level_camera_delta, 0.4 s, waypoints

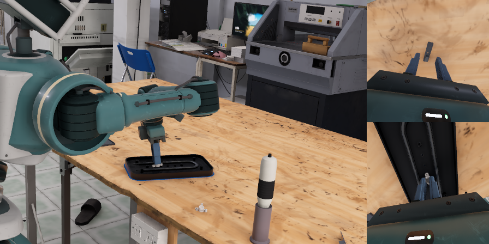R -49 556 1458, 14 99 4, 28 0 -96, 9. L -529 547 1928, 0 100 0, -41 0 91, 40. Base. Camera 592, 2 28 96, 100 -6 0

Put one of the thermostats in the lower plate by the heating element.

R501503500501500500491 L500500500
